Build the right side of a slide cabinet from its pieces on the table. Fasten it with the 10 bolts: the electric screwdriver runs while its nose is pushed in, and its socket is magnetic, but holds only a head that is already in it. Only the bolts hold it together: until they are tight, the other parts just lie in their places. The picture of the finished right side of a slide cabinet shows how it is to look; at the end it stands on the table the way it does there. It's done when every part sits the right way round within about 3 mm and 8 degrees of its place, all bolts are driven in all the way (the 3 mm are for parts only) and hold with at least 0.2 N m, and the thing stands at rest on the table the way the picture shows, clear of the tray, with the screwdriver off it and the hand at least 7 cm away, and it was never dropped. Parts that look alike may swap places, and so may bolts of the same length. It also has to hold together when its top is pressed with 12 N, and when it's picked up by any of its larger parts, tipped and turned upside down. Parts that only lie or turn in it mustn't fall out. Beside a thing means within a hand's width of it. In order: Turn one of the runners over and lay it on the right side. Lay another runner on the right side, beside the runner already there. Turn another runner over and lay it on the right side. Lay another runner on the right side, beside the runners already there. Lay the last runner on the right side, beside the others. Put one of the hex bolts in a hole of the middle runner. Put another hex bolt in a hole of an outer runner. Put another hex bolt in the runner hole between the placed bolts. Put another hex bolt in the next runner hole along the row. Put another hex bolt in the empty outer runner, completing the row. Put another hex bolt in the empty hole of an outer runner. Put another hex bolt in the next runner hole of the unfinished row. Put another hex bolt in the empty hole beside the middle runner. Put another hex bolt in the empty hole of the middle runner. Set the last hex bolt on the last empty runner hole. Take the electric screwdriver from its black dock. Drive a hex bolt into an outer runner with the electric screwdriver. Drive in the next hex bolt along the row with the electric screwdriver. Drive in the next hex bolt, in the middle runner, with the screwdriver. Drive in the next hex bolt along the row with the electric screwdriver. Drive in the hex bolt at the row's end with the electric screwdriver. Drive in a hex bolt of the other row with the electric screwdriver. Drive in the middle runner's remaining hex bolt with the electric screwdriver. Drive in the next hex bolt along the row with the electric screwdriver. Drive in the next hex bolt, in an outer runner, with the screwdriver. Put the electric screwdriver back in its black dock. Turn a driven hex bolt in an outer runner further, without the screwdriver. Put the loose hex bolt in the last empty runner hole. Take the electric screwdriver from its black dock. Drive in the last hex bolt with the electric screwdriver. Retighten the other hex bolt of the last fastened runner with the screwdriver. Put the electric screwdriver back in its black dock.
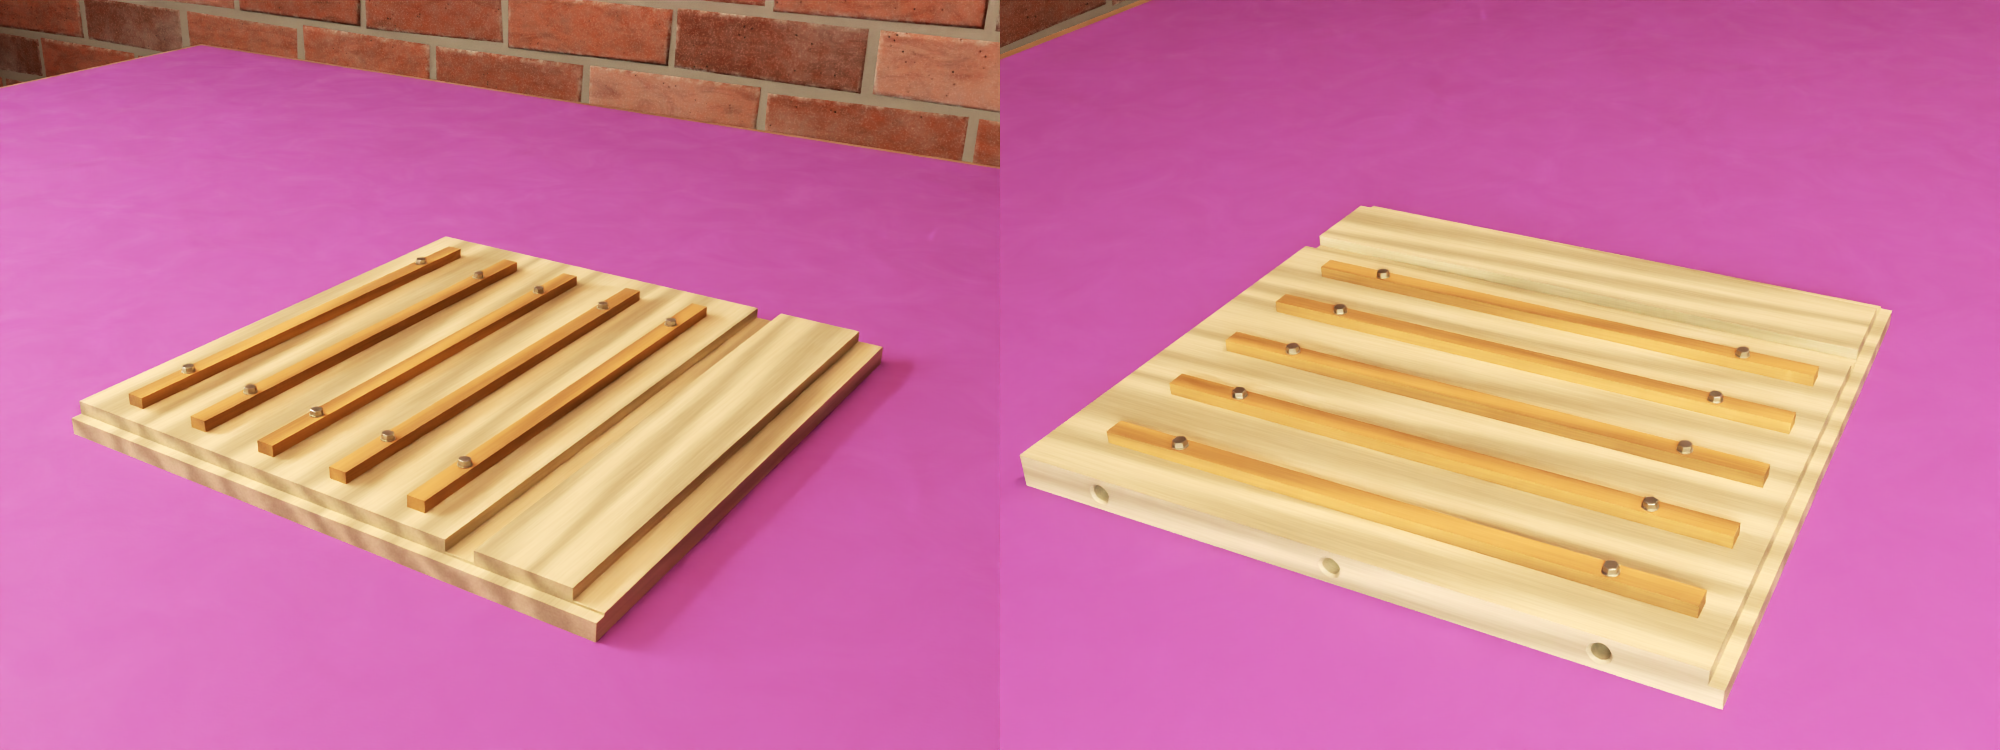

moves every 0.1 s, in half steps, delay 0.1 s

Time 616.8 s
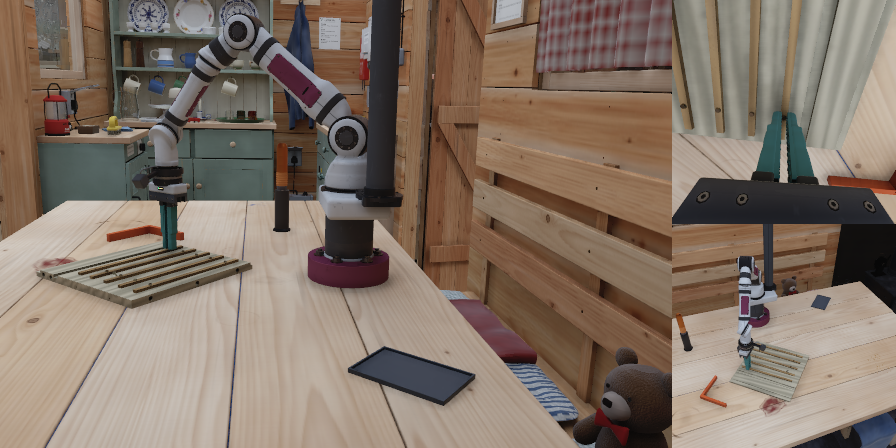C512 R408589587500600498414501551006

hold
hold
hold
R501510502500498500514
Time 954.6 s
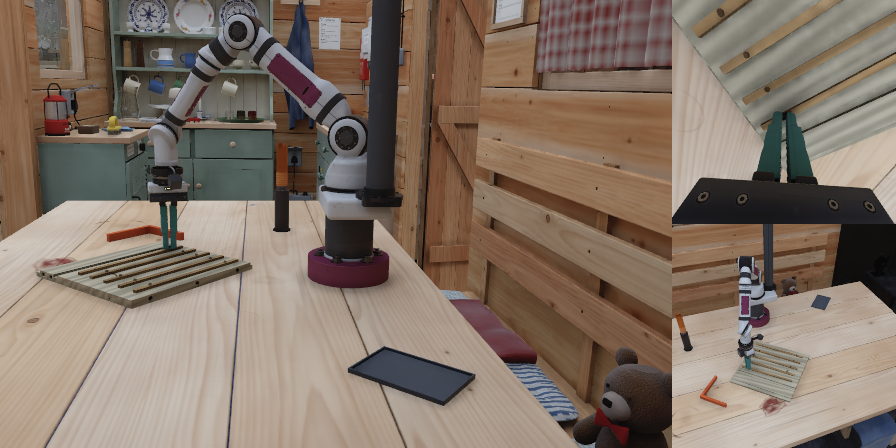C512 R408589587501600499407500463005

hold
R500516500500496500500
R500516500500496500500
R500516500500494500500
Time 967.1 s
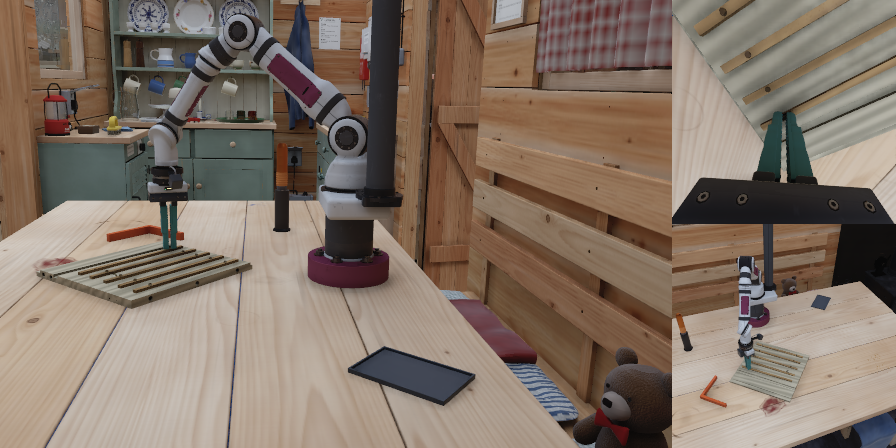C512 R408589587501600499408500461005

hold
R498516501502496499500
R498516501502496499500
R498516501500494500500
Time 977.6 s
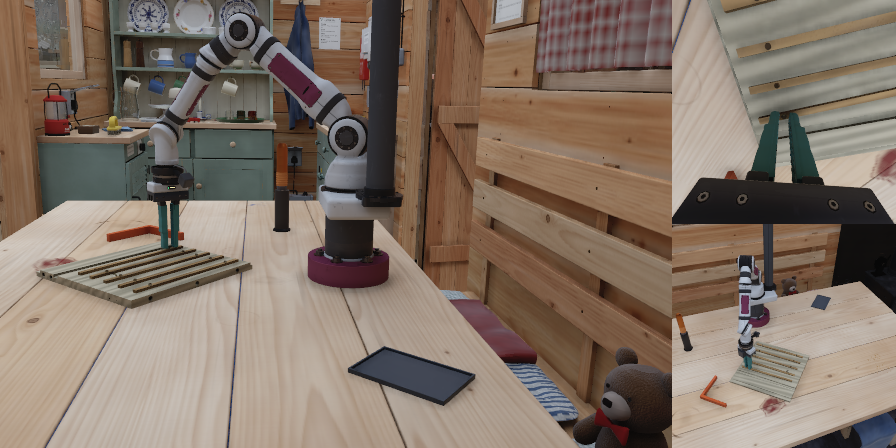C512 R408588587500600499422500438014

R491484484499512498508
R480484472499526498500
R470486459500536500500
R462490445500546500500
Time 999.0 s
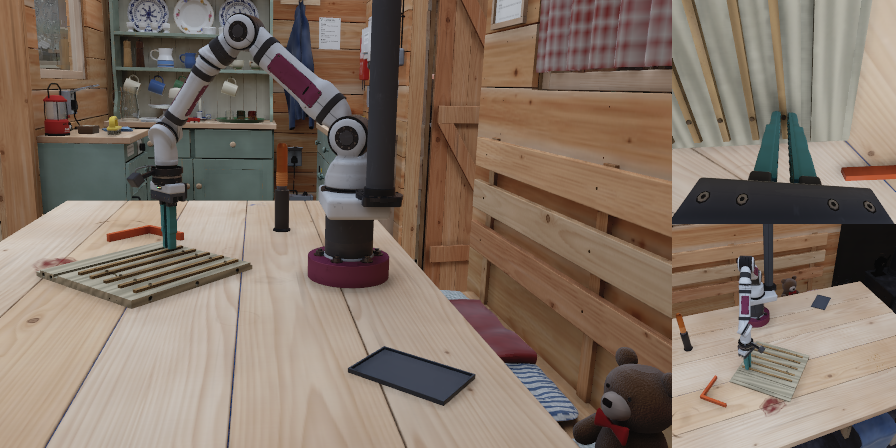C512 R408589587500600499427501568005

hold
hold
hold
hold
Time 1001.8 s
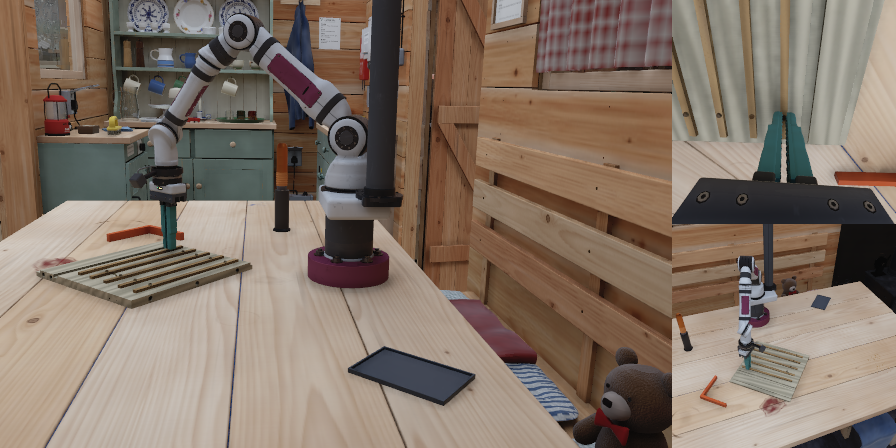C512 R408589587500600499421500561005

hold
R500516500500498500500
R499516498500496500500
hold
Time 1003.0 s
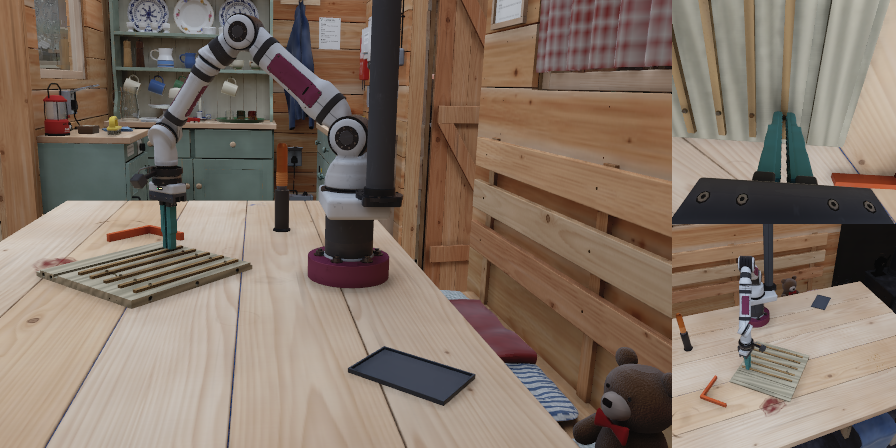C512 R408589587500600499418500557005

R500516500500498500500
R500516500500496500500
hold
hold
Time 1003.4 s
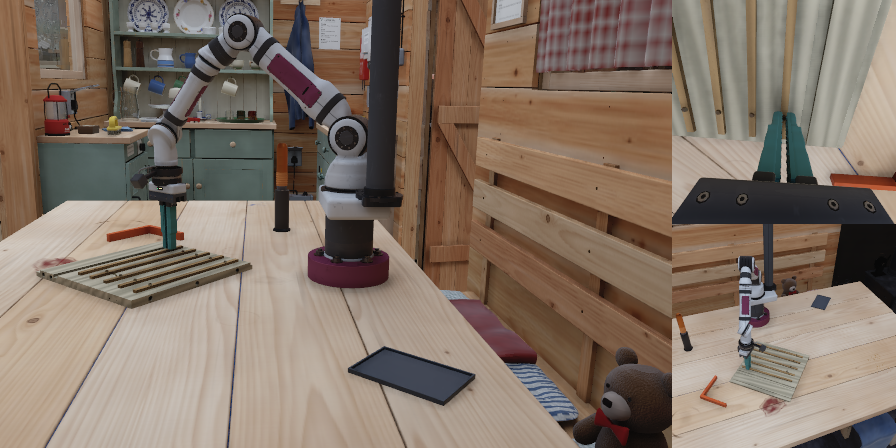C512 R408589587500600499417501556005

R500516500501496502500
hold
hold
hold
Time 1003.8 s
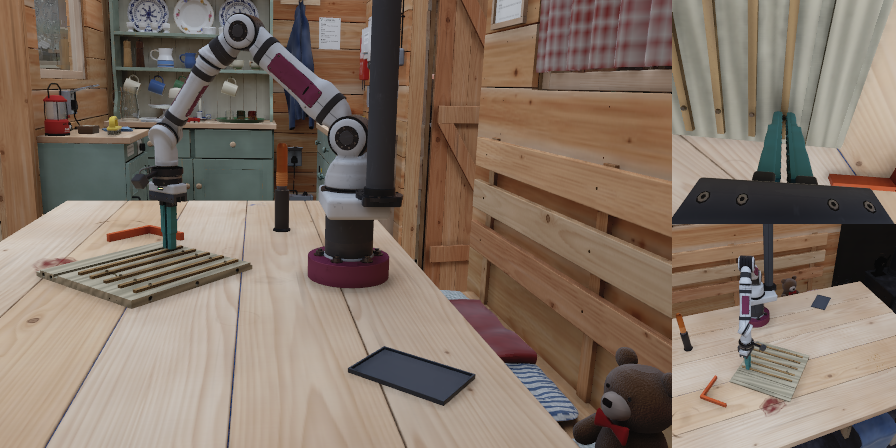C512 R408589587499600500416500555005

R500516500500496500500
hold
hold
R500514500500496500500
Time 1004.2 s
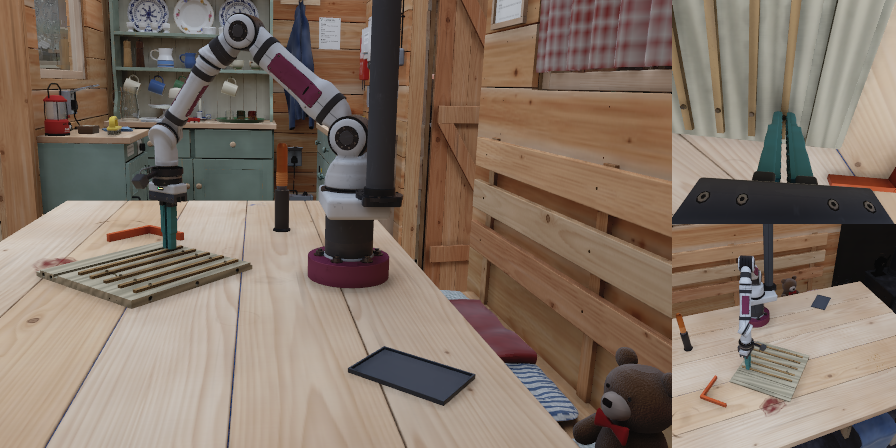C512 R408589587499600500416500554005

hold
R500516500
hold
R500516500500496500500
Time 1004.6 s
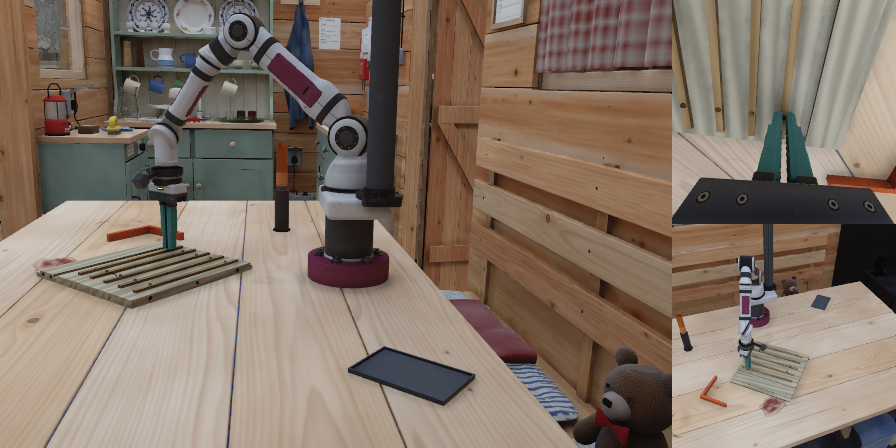C512 R408589587499600500415500553005

hold
hold
R500516500500496500500
hold
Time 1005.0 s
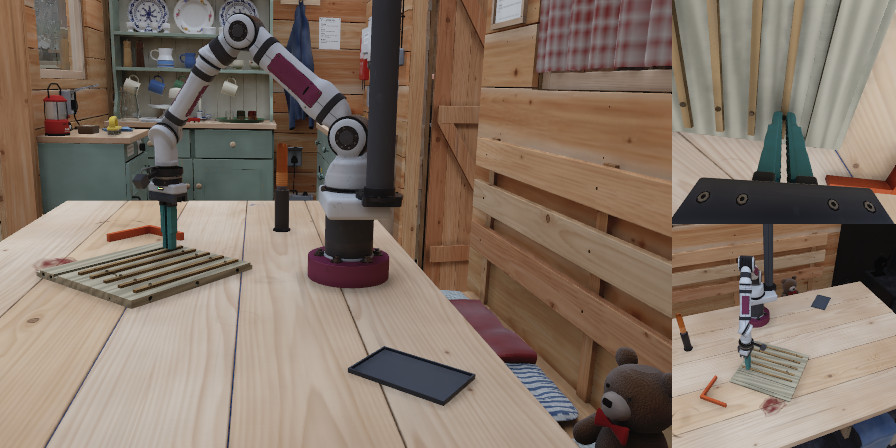C512 R408589587499600500414500552005

hold
hold
R500516500500498500500
hold
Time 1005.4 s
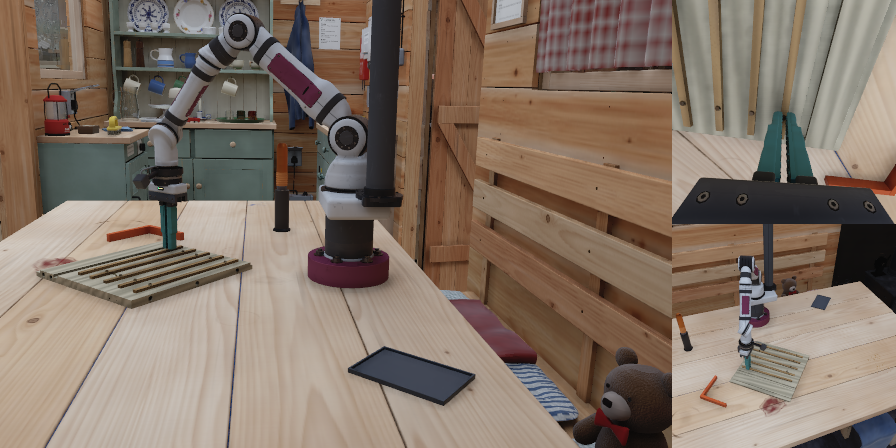C512 R408589587499600500414500551005

hold
hold
hold
hold
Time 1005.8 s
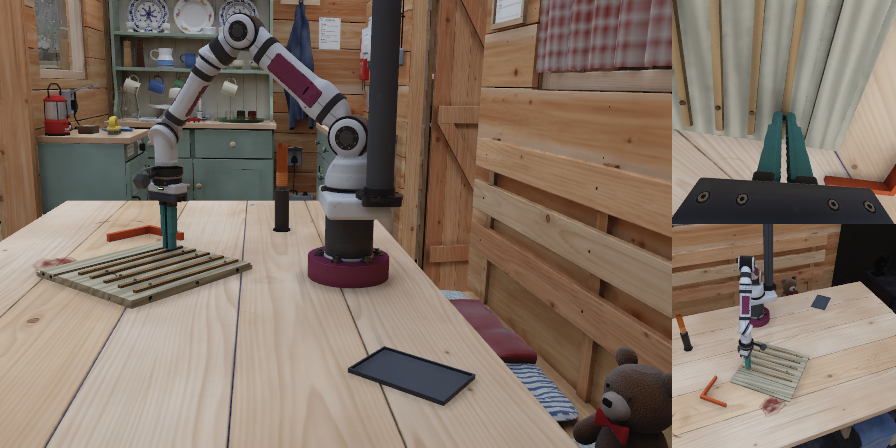C512 R408589587500600500414500550005

hold
hold
hold
hold
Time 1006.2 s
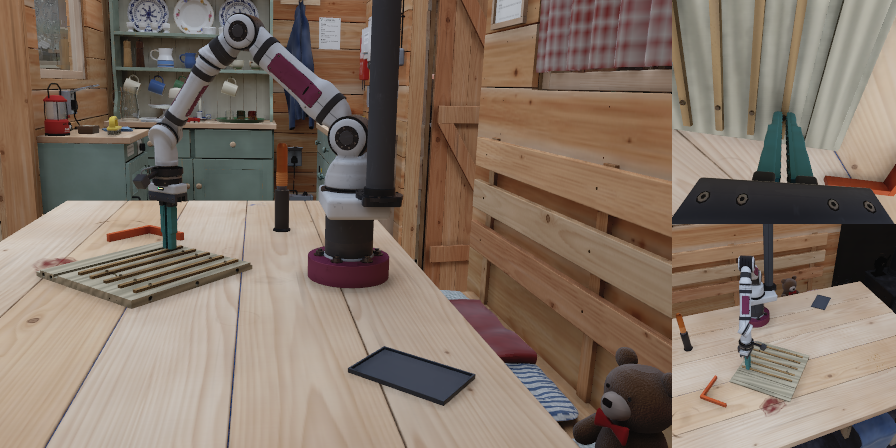C512 R408589587500600500413500550005

hold
hold
R500516500498498501500
R499516498
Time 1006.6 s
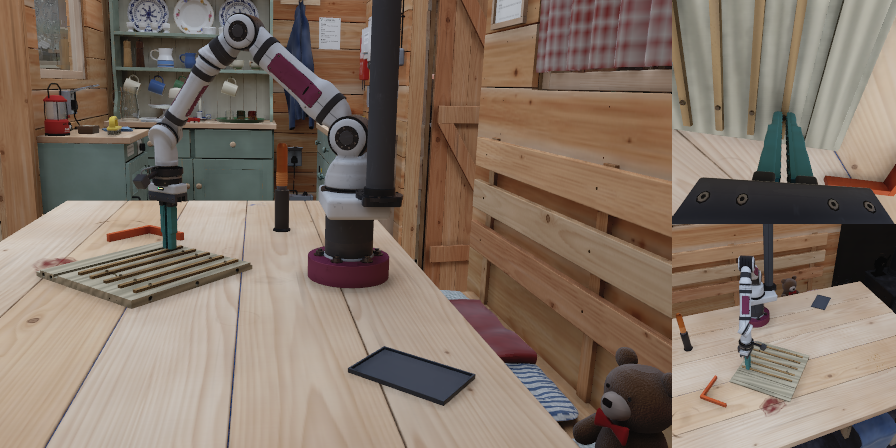C512 R408589587500600500413500550005

hold
R499516498500498500500
R499516498500496500500
hold
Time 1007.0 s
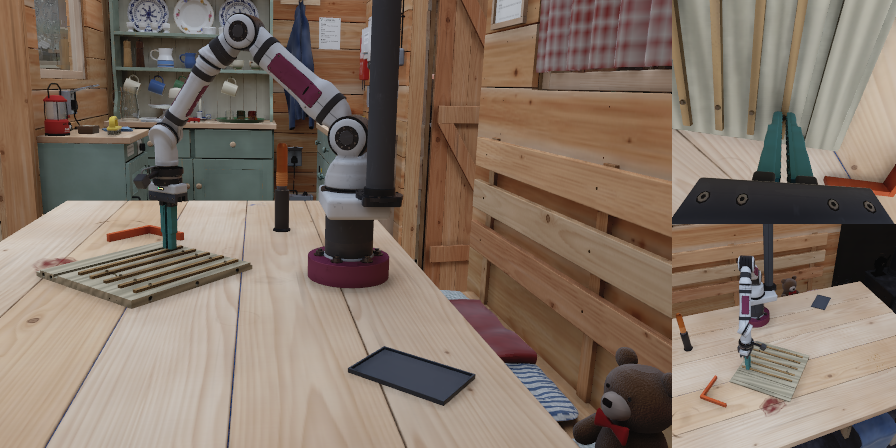C512 R408589587499600499413500550005

hold
hold
R499514498500498500500
hold
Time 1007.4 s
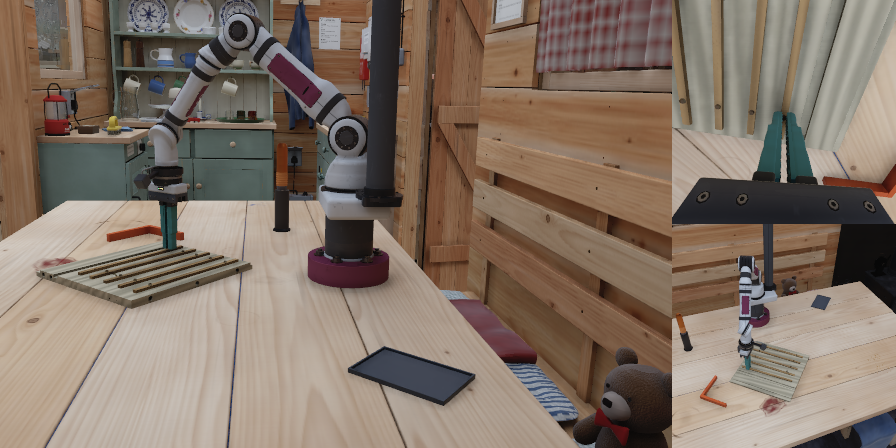C512 R408589587499600499413500549005

R499514498500496500500
hold
hold
R500516500
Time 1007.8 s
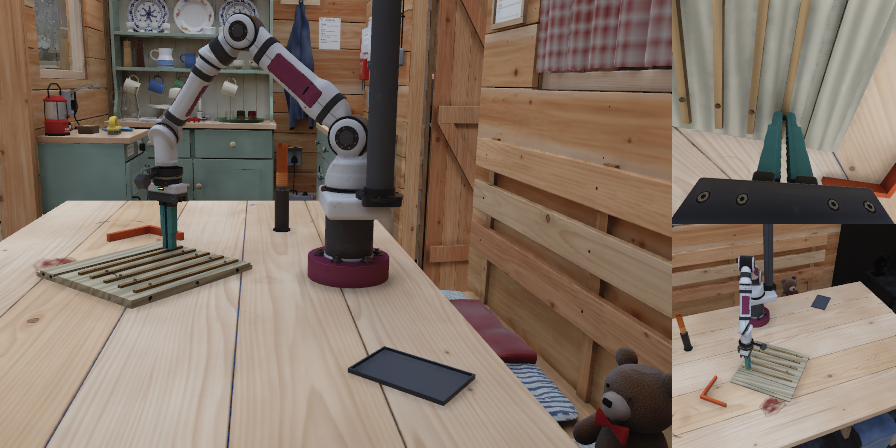C512 R408589587500600500412500547005

R500516500498498501500
hold
R500516500500496500500
hold
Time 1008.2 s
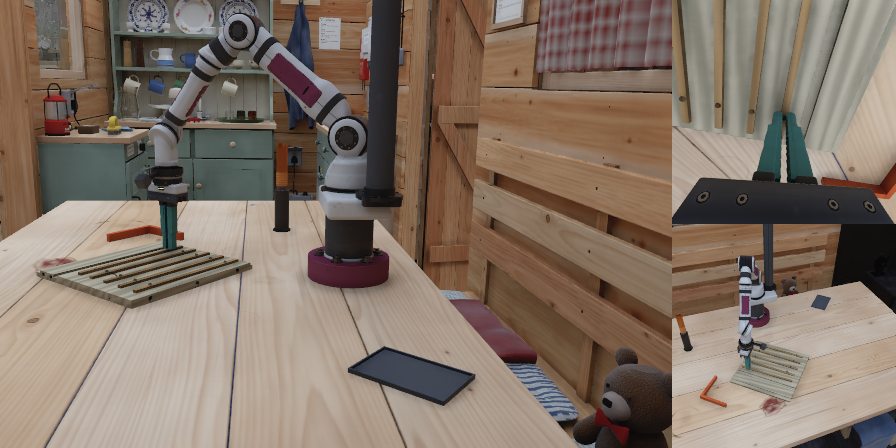C512 R408589587499600499412500547005

R500514500
hold
R500514500500498500500
hold
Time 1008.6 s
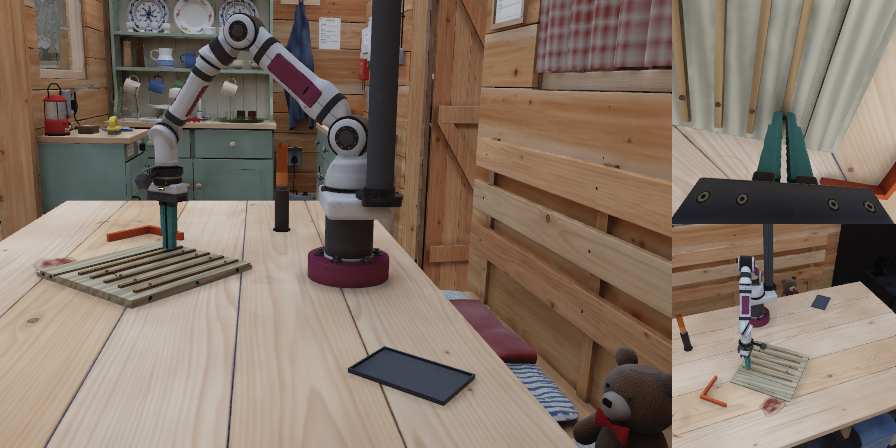C512 R408589587499600499411500546005

hold
R500514500500498500500
hold
R498516501500496500500
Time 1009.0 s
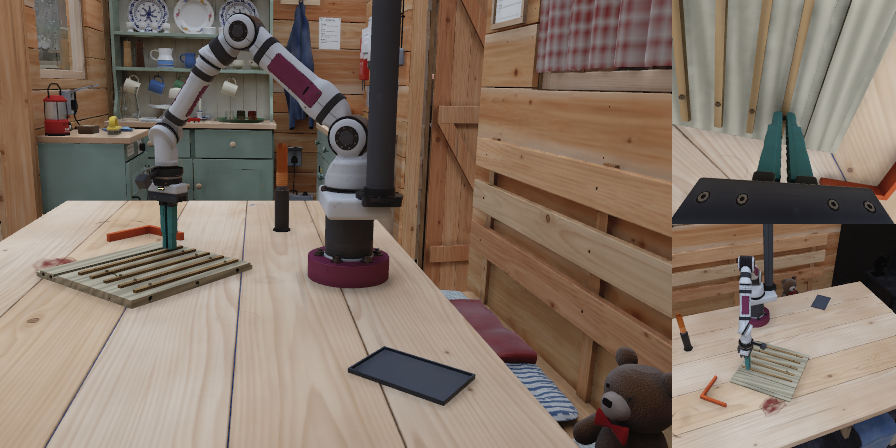C512 R408589587500600499411500545005

hold
R500516500
R500516500500498500500
hold
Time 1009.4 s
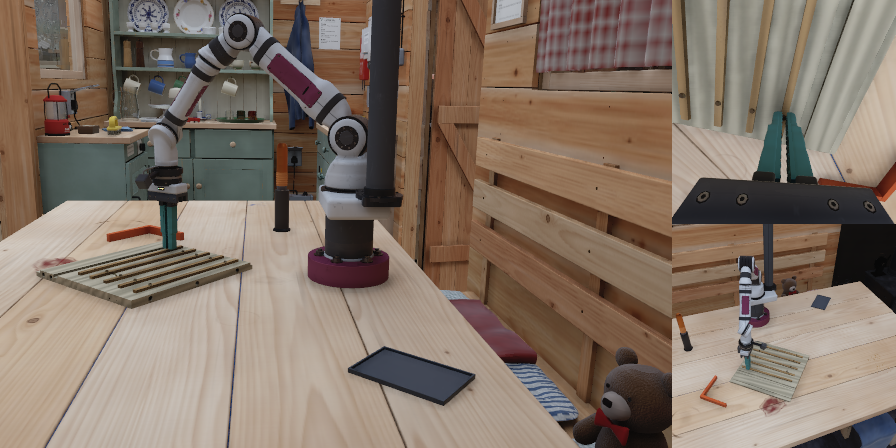C512 R408589587500600499410500544005

R500516500500498500500
hold
R500514500500498500500
hold
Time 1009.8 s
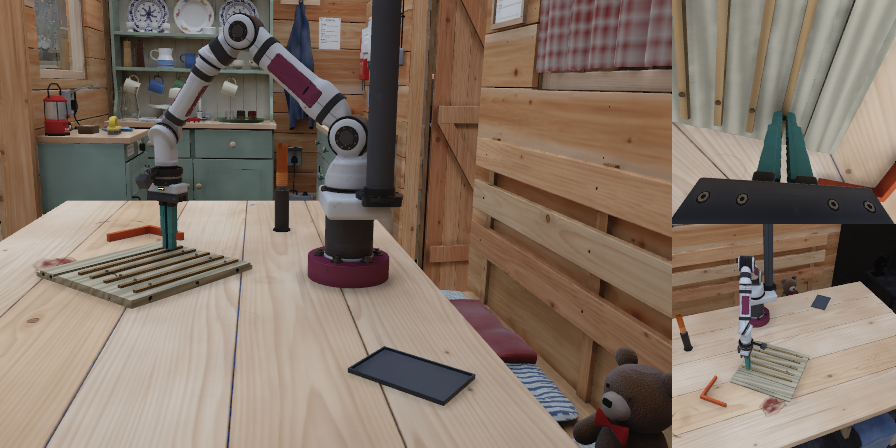C512 R408589587500600499410500543005

R500516500500498500500
hold
R500516500500498500500
hold
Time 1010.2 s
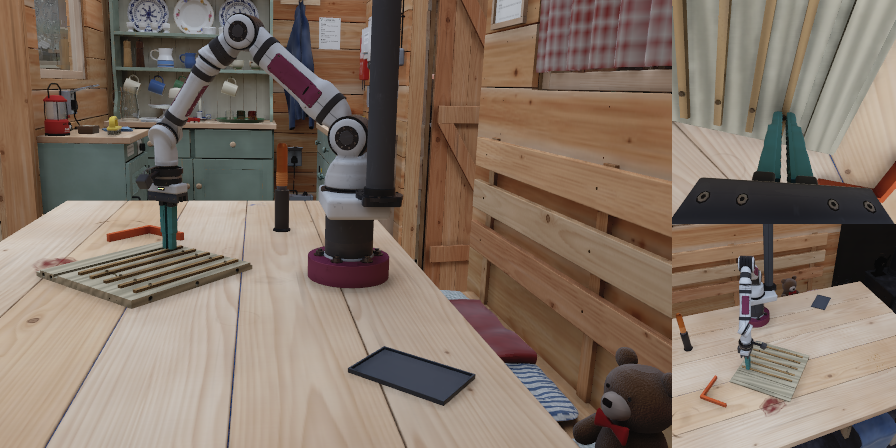C512 R408589587500600499409500542005

R500516500500498500500
R500516500500496500500
hold
hold
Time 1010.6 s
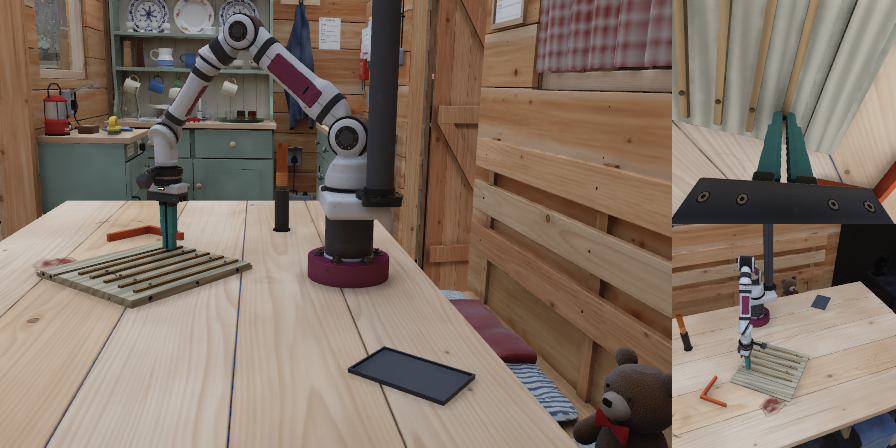C512 R408589587500600499409500541005

hold
R500516500500498500500
hold
hold
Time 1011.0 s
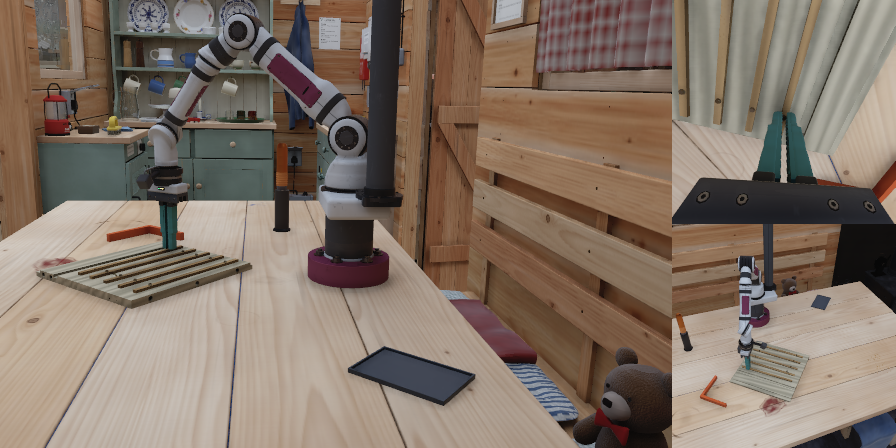C512 R408589587500600499409500540005

R500516500500498500500
hold
R500516500498496501500
hold
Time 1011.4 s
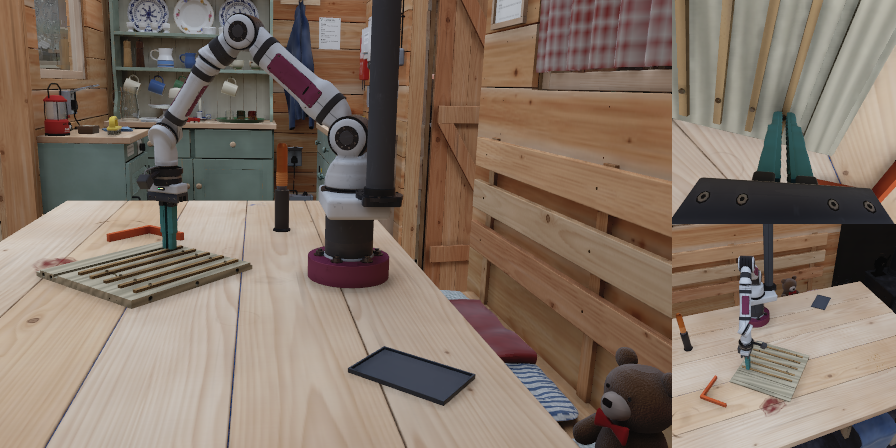C512 R408589587500600499408500540005

R500516500500498500500
hold
hold
hold
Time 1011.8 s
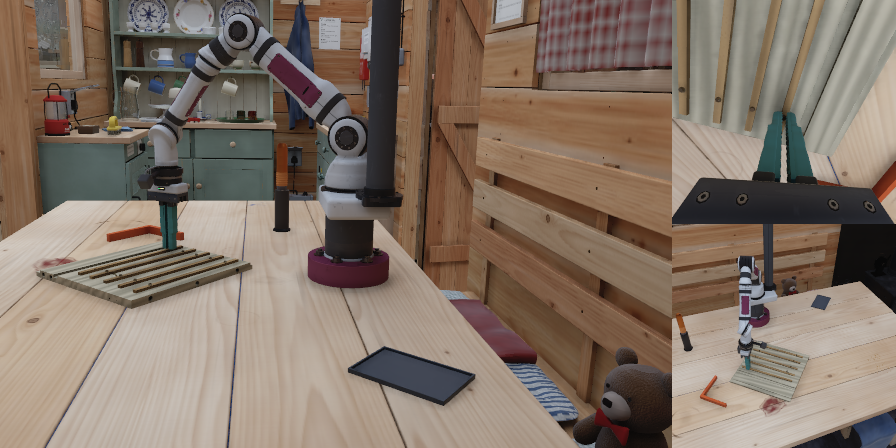C512 R408589587500600499408500539005

hold
hold
hold
hold
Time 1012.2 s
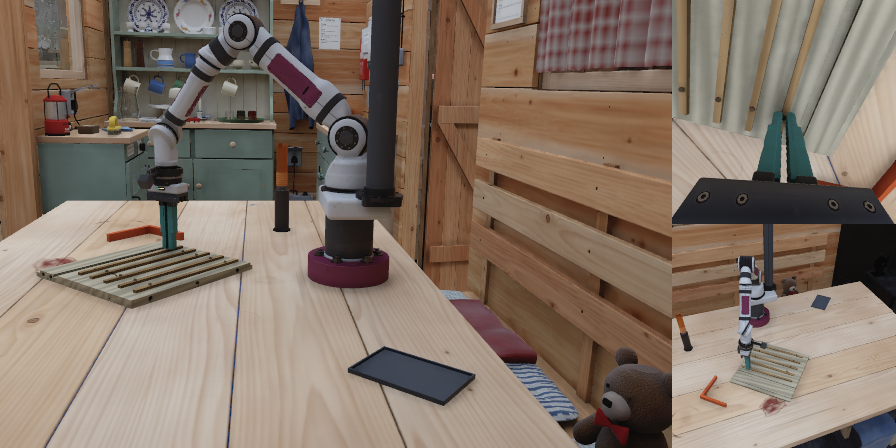C512 R408589587500600499408500538005

hold
hold
hold
hold
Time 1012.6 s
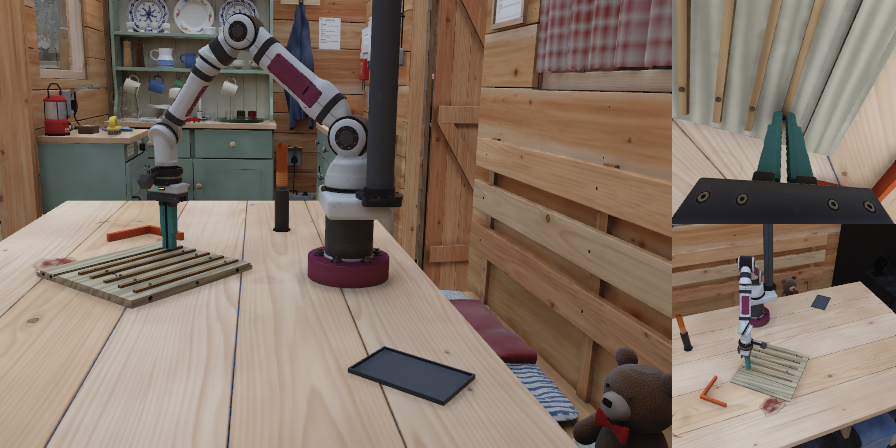C512 R408589587500600499408500538005

hold
R499514498500498500500
hold
R500514500
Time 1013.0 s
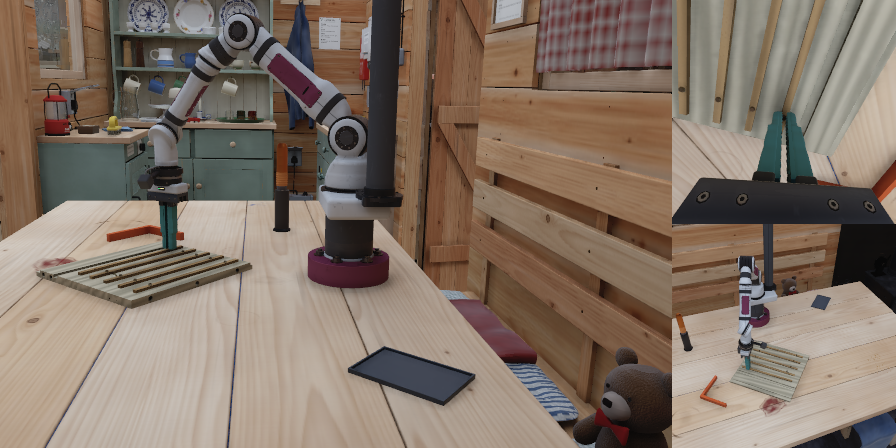C512 R408589587500600499408500538005

hold
hold
R500514500500498500500
hold
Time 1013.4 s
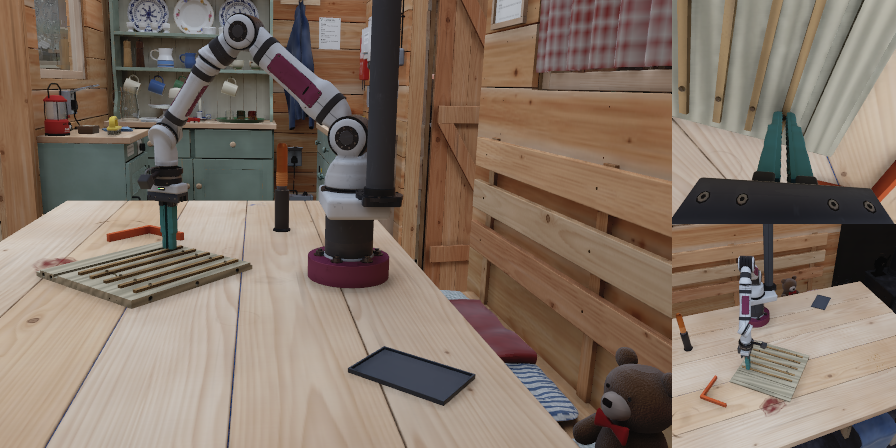C512 R408589587500600499407500538005

hold
R502516499500498500500
hold
hold
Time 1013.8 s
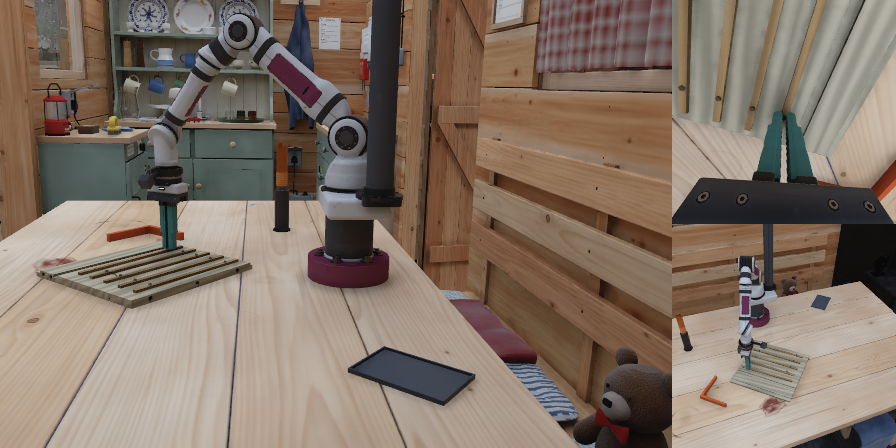C512 R408589587500600499407500537005

R500516500500498500500
hold
hold
R500516500500498500500
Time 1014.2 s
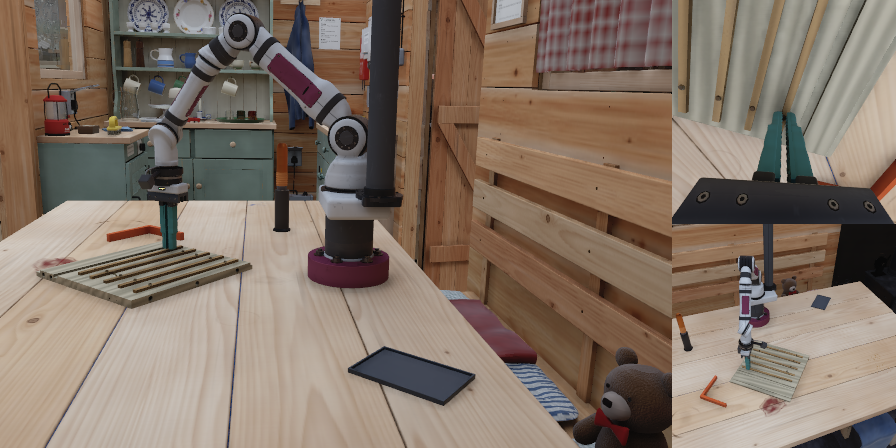C512 R408589587500600499407500536005

hold
R500516500500498500500
hold
R500514500500498500500
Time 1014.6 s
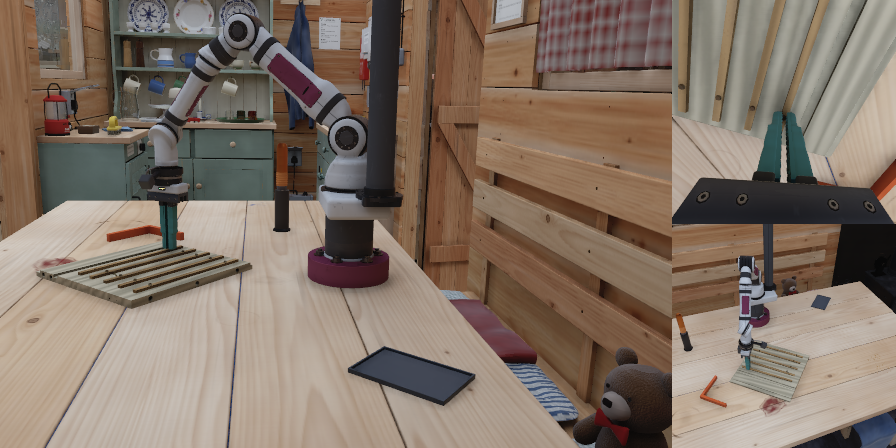C512 R408589587500600499407500536005

hold
R500514500500496500500
hold
hold
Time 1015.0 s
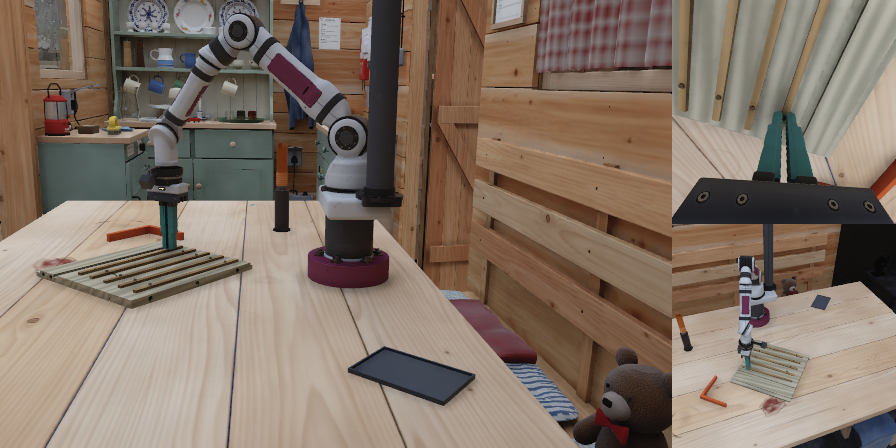C512 R408589587500600499406500534005

hold
hold
R500514500500498500500
hold
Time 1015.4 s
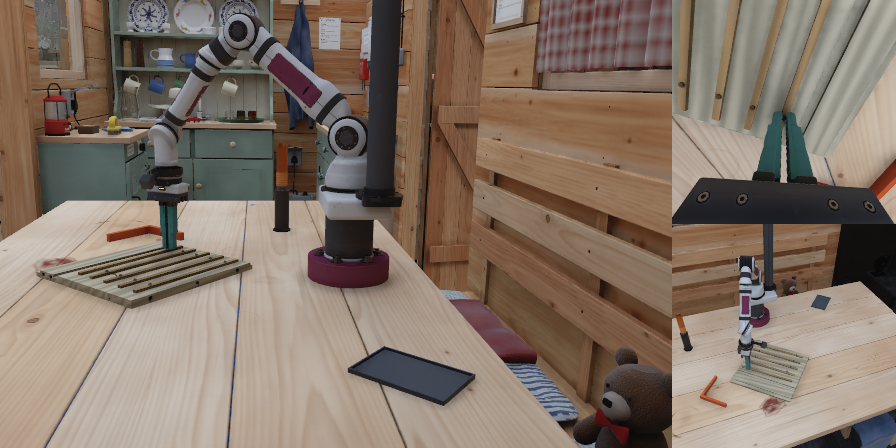C512 R408589587500600499406500534005

hold
R500514500500498500500
hold
hold
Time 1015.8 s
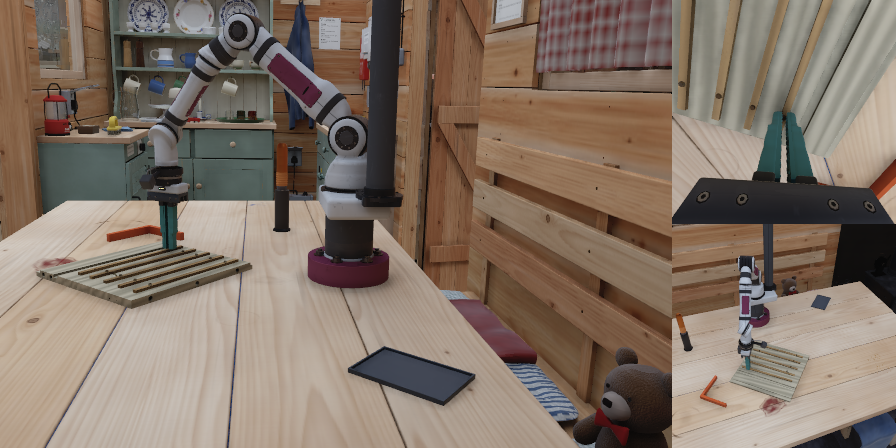C512 R408589587500600499406500533005

R500516500500498500500
hold
hold
R500516500500496500500
